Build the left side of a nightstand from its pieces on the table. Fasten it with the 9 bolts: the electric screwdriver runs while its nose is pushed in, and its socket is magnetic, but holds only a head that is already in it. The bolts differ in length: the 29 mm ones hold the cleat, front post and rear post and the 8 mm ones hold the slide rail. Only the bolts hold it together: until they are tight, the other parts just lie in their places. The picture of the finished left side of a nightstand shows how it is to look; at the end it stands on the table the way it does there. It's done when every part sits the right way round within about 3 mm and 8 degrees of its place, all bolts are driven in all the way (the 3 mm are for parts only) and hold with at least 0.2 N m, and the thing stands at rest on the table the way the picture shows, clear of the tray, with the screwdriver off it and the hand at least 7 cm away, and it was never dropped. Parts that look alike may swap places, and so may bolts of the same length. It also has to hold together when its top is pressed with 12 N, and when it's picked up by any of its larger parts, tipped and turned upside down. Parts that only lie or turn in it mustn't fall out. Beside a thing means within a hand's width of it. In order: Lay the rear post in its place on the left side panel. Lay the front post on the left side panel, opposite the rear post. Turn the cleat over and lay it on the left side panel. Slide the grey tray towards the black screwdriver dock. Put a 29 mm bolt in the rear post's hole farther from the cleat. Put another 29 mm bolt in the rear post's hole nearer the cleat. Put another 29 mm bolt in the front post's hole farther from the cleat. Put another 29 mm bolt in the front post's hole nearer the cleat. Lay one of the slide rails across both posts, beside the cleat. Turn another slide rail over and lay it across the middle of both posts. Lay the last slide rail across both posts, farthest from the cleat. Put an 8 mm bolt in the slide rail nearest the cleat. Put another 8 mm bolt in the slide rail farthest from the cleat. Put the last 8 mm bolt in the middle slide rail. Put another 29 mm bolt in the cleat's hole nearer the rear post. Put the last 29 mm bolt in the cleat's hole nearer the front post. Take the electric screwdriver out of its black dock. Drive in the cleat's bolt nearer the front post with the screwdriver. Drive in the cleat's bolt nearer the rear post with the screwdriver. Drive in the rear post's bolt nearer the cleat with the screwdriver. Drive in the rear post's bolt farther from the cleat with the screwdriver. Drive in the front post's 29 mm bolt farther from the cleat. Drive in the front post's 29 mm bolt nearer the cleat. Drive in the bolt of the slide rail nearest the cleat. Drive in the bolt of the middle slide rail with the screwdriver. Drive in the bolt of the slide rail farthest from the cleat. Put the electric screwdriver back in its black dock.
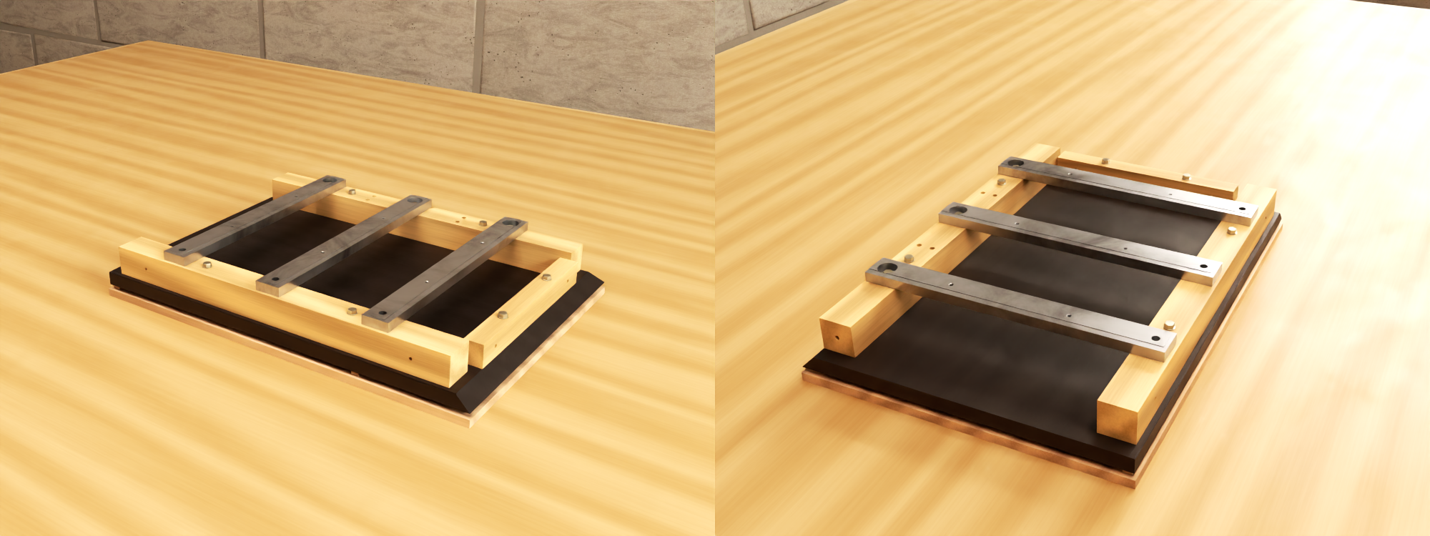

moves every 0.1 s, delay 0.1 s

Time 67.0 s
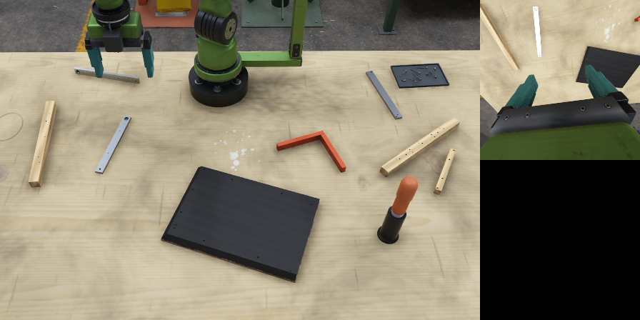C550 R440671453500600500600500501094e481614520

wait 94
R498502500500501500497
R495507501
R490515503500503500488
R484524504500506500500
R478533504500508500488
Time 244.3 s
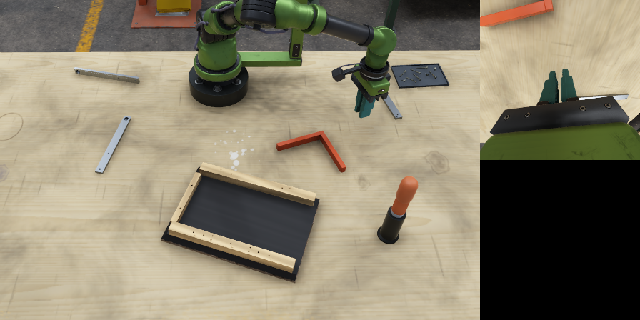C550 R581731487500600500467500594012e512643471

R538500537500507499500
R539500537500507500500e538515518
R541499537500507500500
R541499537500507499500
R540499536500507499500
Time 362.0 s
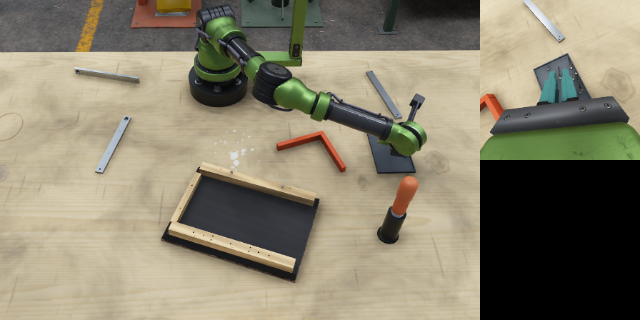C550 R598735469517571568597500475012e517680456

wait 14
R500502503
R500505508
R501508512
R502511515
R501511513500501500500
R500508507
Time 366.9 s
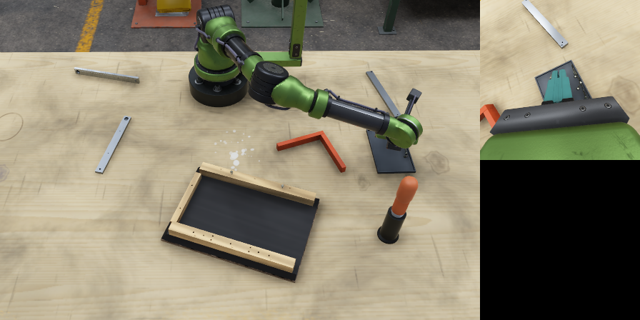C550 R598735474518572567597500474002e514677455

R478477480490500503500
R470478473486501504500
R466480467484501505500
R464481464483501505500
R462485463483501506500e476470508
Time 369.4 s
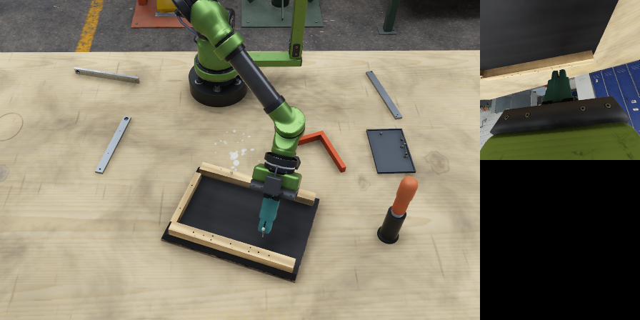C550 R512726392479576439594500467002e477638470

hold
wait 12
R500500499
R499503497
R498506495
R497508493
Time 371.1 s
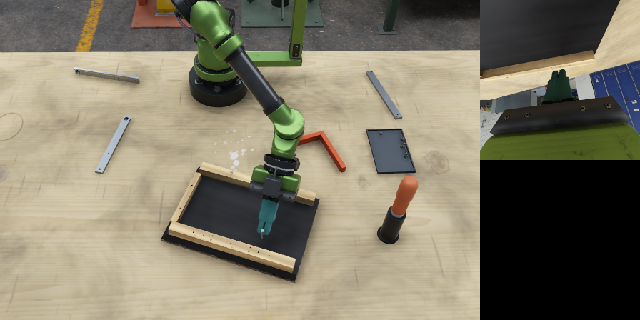C550 R512727391478576439594500467002e477638469

R496508490
R496509489
R497509491
R498508495
R500506497
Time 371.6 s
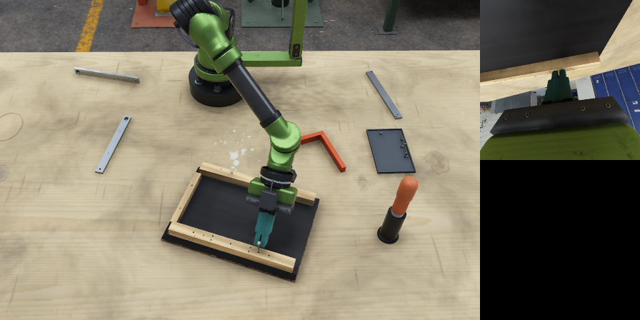C550 R510732386479576439594500467002e477643465

R500504499
R500503500
R499503501
R499504501
hold
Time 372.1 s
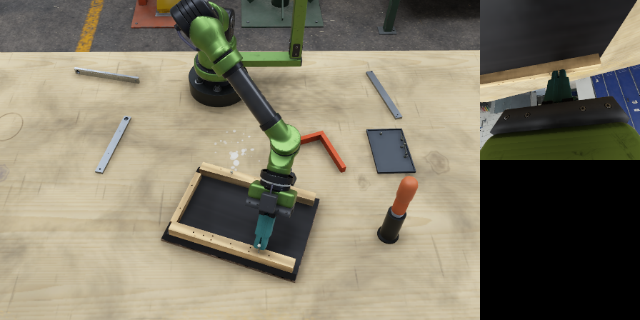C550 R510732386479575438594500467002e477643465

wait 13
R499503501
hold
R499502501
R499501502
hold
R500501500
R500502500
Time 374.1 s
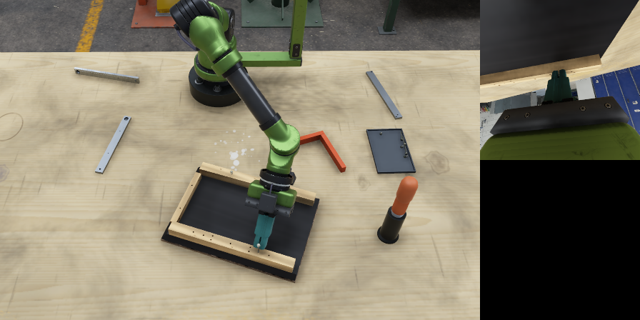C550 R510733386479576438594500467002e477643465

hold
hold
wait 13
R500501500
R500502500
R500503500500500500514
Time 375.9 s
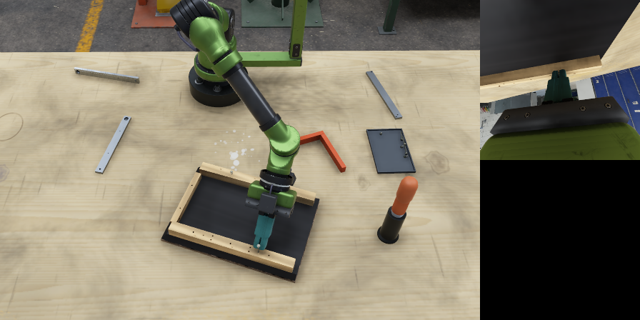C550 R510733386479576439594500467002e477643465

R500502500500500500510
hold
hold
hold
hold
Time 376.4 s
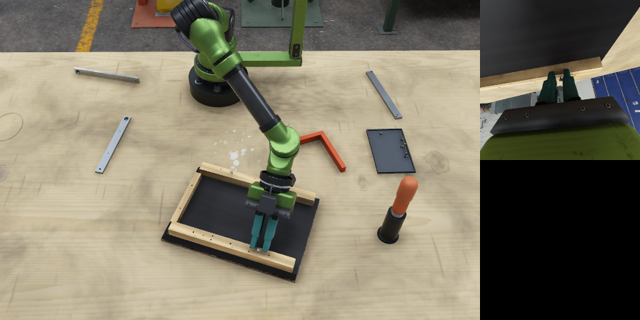C550 R510734386479576439594500467013e477644464

hold
hold
hold
hold
hold
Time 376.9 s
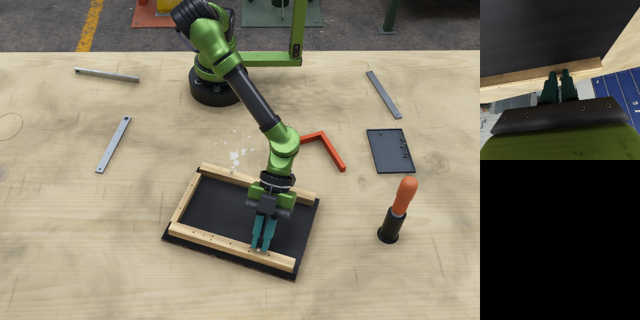C550 R510734386479576439594500467012e477644464

hold
hold
hold
hold
hold
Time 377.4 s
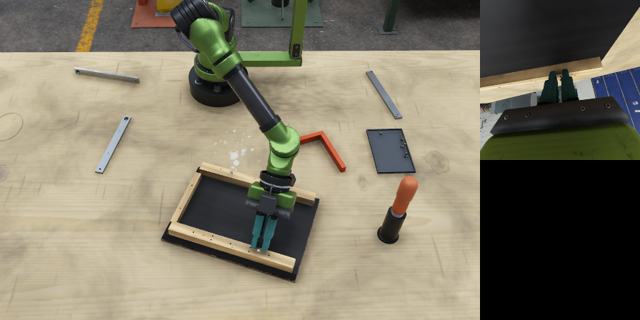C550 R510734386479576439594500467012e477644464

hold
hold
hold
hold
hold
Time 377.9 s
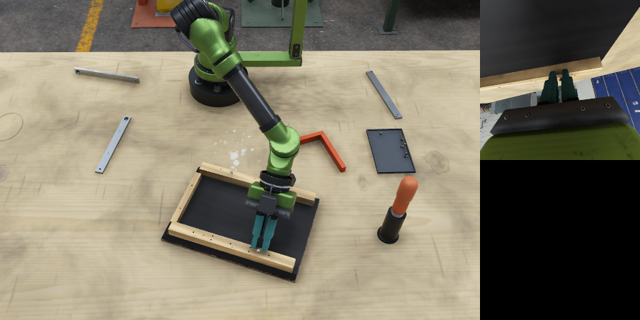C550 R510734386479576439594500467012e477644464

hold
hold
hold
hold
hold
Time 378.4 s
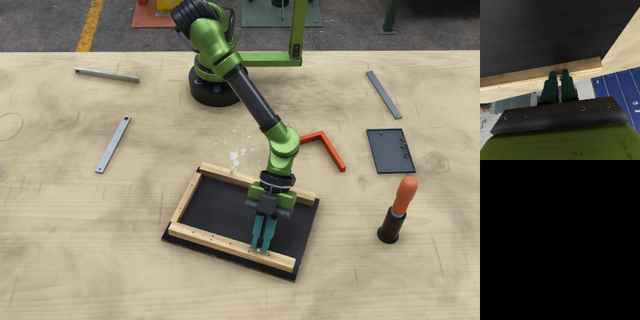C550 R510734386479576439594500467012e477644464

hold
hold
hold
hold
hold
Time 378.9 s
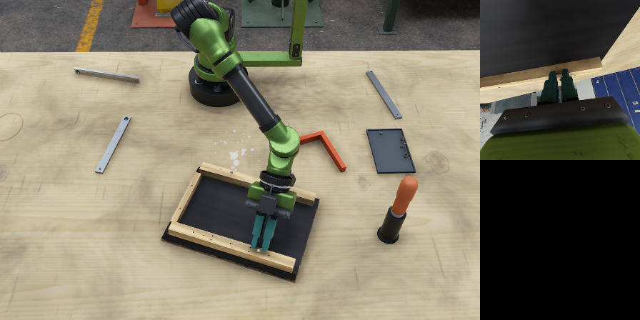C550 R510734386479576439594500467012e477644464

hold
hold
hold
hold
hold
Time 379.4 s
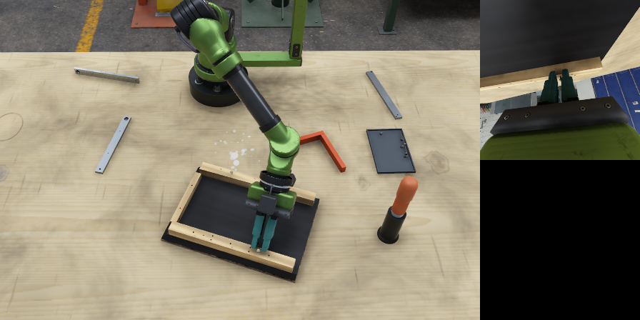C550 R510734386479576439594500467012e477644464

hold
hold
hold
hold
hold
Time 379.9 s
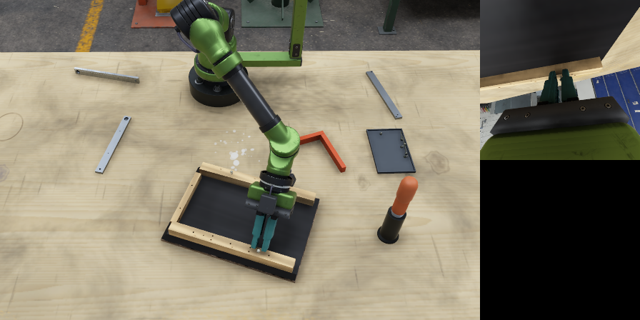C550 R510734386479576439594500467012e477644464

hold
hold
hold
hold
hold
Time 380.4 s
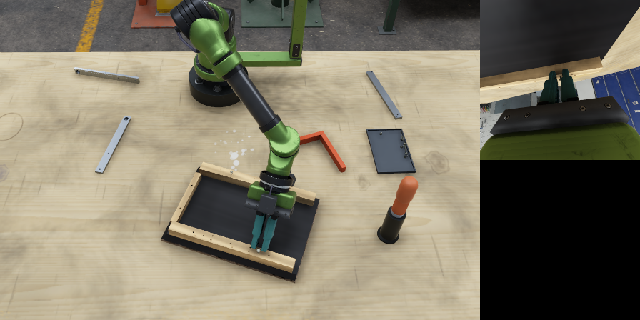C550 R510734386479576439594500467012e477644464

hold
hold
hold
hold
hold
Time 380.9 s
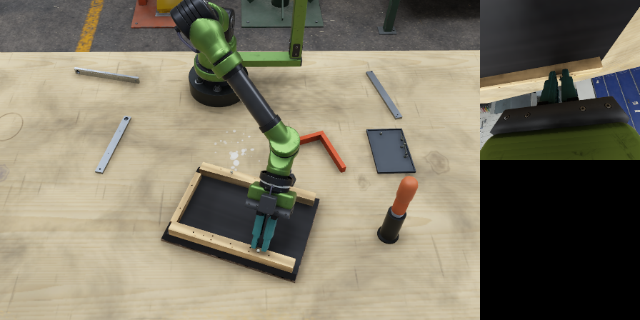C550 R510734386479576439594500467012e477644464

hold
hold
hold
hold
hold
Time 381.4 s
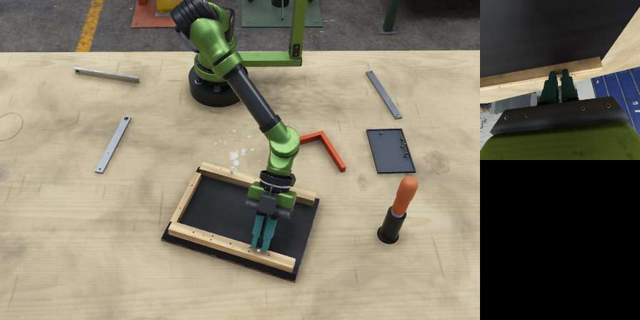C550 R510734386479576439594500467012e477644464

hold
hold
hold
hold
hold
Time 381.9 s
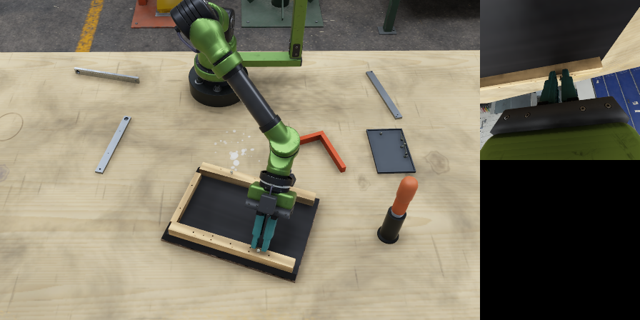C550 R510734386479576439594500467012e477644464

hold
hold
hold
hold
hold
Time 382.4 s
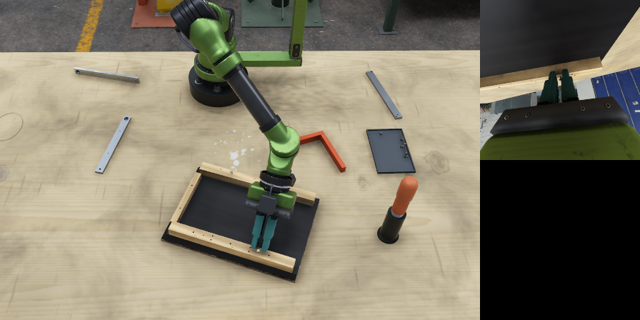C550 R510734386479576439594500467012e477644464

hold
hold
hold
hold
hold
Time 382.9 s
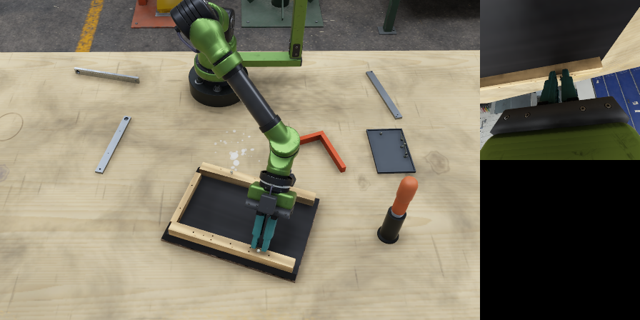C550 R510734386479576439594500467012e477644464

hold
hold
hold
hold
hold
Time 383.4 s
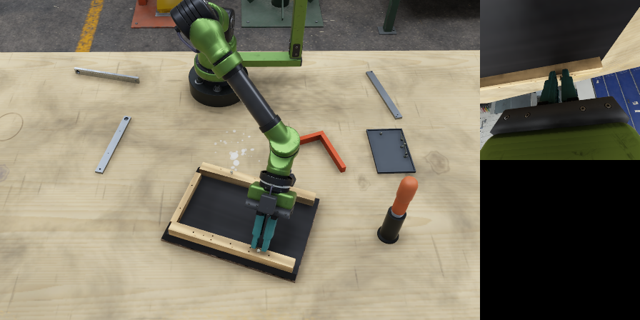C550 R510734386479576439594500467012e477644464

hold
hold
hold
hold
hold
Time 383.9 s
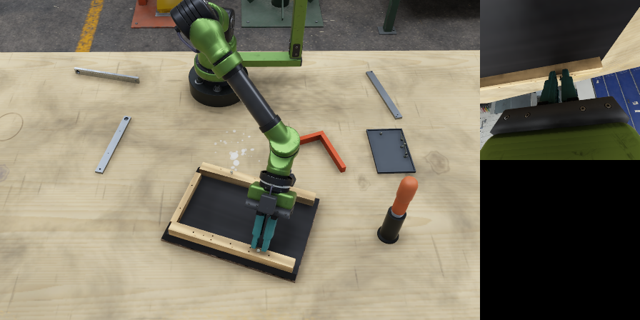C550 R510734386479576439594500467012e477644464

hold
hold
hold
hold
hold
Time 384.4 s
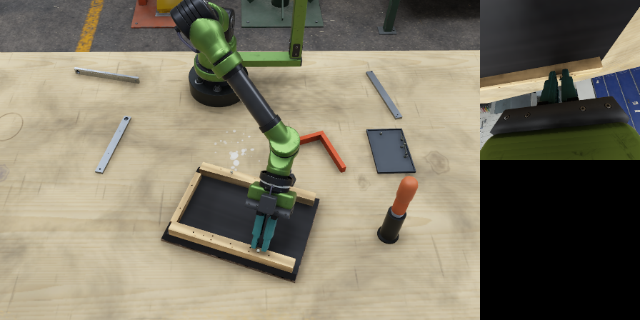C550 R510734386479576439594500467012e477644464

hold
hold
hold
hold
hold
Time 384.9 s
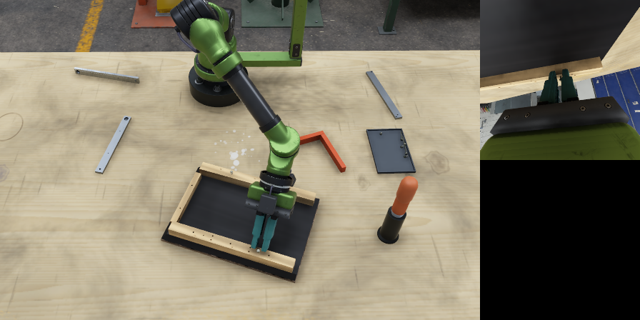C550 R510734386479576439594500467012e477644464

hold
hold
hold
hold
hold
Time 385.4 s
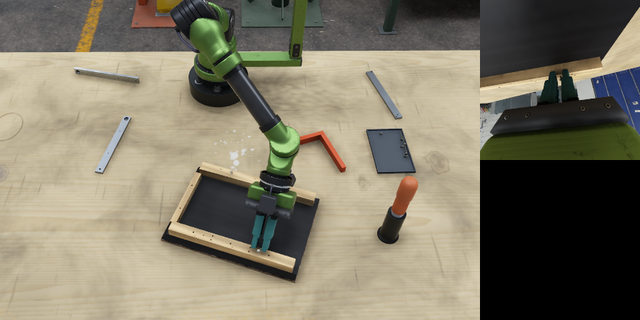C550 R510734386479576439594500467012e477644464

hold
hold
hold
hold
hold
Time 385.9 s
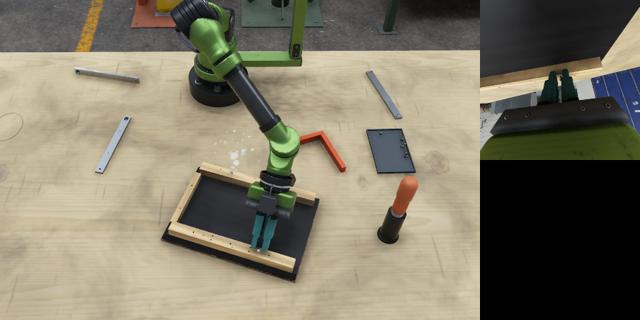C550 R510734386479576439594500467012e477644464

hold
hold
hold
hold
hold
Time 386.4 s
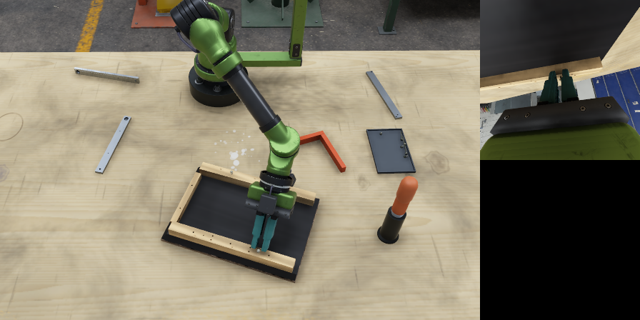C550 R510734386479576439594500467012e477644464

hold
hold
hold
hold
hold
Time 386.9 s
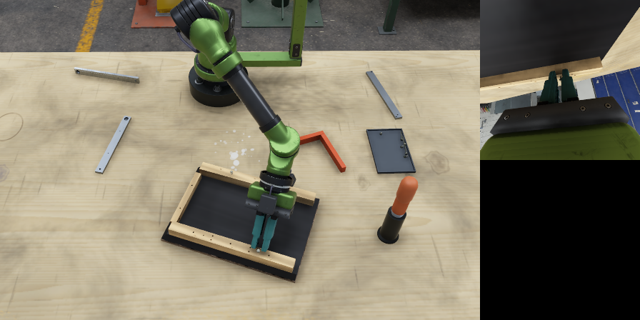C550 R510734386479576439594500467012e477644464

hold
hold
hold
hold
hold
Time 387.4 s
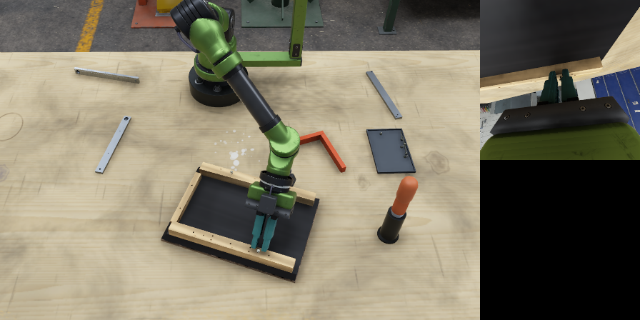C550 R510734386479576439594500467012e477644464

hold
hold
hold
hold
hold
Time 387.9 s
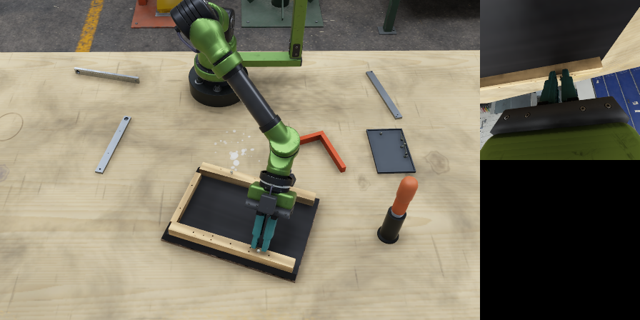C550 R510734386479576439594500467012e477644464

hold
hold
hold
hold
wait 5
R500498500
